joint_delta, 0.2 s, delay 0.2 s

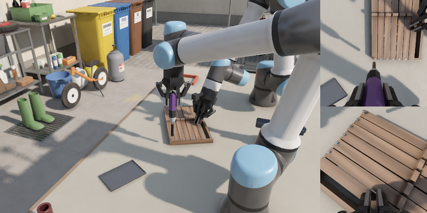R joints 35 12 142 178 80 -23, 323 -18 813, 22 38 -90, 87 -50 0, 9. L joints 20 -10 119 110 90 137, 390 156 979, 2 0 -100, -89 -45 -2, 29. Camera 72 1046 1454, 34 -82 -47, -93 -38 -2

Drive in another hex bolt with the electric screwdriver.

R501516501512501501501 L500500499499500500490
